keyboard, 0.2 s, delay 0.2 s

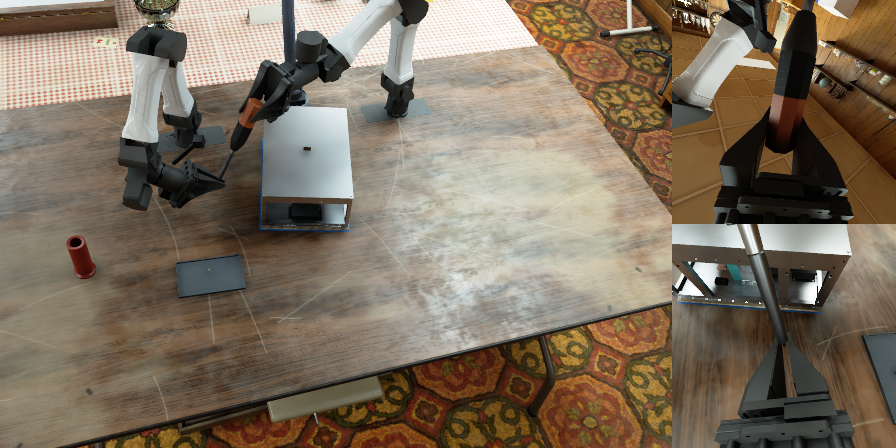R -166 1227 1093, 80 59 10, 24 -17 -95, 10. L -99 1043 1137, -64 -11 -76, 75 13 -65, 34. Camera 2071, 7 78 63, 100 -9 0

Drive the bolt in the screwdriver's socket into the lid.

L> x11
